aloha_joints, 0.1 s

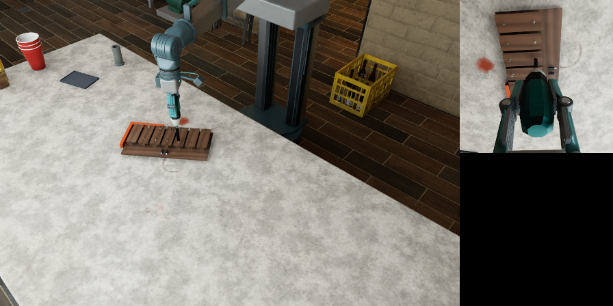R joints -18 89 188 188 0 -88 71, 849 260 170, 1 1 -100, 80 60 2, 33. Torso joints 685. Base. Camera 1465 1122 936, -52 -51 -68, -70 72 0
[-0.313, 1.550, 0.188, 0.188, 0.007, -1.535, 1.241, 0.35, 0.685, 0.000, 0.000, 0.000]

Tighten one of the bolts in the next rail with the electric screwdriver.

[-0.313, 1.551, 0.188, 0.188, 0.007, -1.536, 1.240, 0.16, 0.685, 0.000, 0.000, 0.000]
